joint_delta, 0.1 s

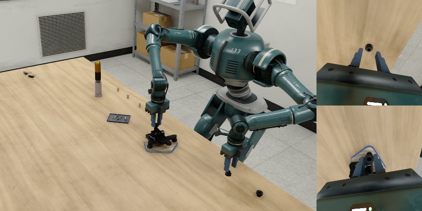R joints 105 11 -128 85 -69 58 -27, 483 -54 75, 0 -1 -100, -100 0 0, 25. L joints 72 71 -90 108 -101 75 -52, 400 352 45, 0 0 -100, -100 -1 0, 38. Torso joints 354. Base. Camera 1401 1041 948, -57 -67 -48, -78 62 6

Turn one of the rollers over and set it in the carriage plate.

R496501497501496496501494 B500500500
